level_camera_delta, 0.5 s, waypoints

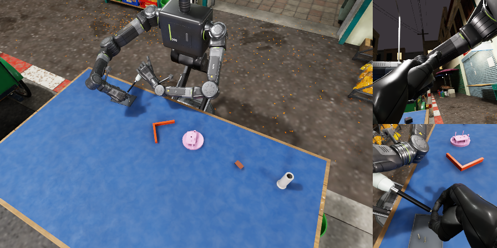R -379 978 940, 19 80 58, 82 20 -54, 0, tips 18 39 106, 19 51 108, 6 45 63, -11 43 56, -22 42 51. L -280 905 1120, -42 28 86, 47 88 -6, 0, tips 67 -95 80, 22 -48 87, 5 -40 80, -11 -37 75, -29 -48 76. Base. Camera 1065, -1 81 59, 100 1 0

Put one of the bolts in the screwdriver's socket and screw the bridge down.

R500500500t500506497i501494496m500500500r500500500l500500500 L499500498499500500500t498499500i500501495m500499496r499499496l500500498 B500500500
